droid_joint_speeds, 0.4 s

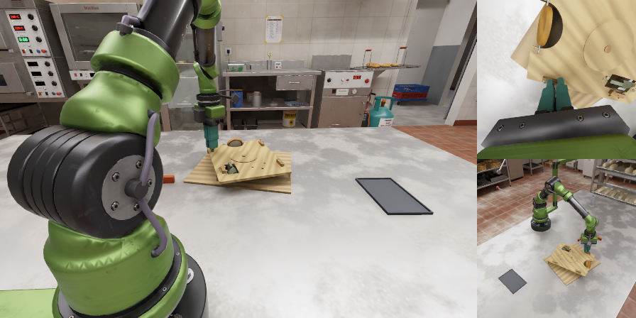R joints 24 41 26 87 -38 66 -140, 479 -57 62, 0 0 -100, -77 -64 0, 8. Camera -174 -122 314, 90 -2 -43, -3 -100 -1

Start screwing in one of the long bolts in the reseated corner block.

[0.01, -0.01, 0.00, 0.01, 0.00, 0.00, 0.00, 0.87]
